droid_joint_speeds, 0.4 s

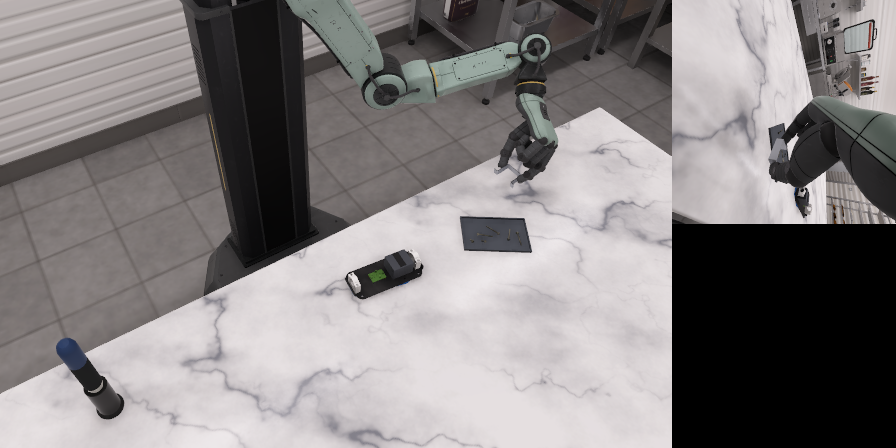R joints -66 25 79 -53 -108 38, 434 385 80, 4 -58 -81, 100 1 3, 24, tips 20 26 148, 20 85 150, 8 54 76, -13 52 68. Torso joints 625. Camera 1016 -461 996, -55 34 -76, 53 85 0

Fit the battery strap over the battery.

[0.20, -0.38, 0.96, 0.19, 0.01, -0.16, 0.93, 0.000, 0.000, 0.000, 0.000, 0.000, 0.000, 0.000, 0.000, 0.000, 0.000, 0.000, 0.000, 0.000]
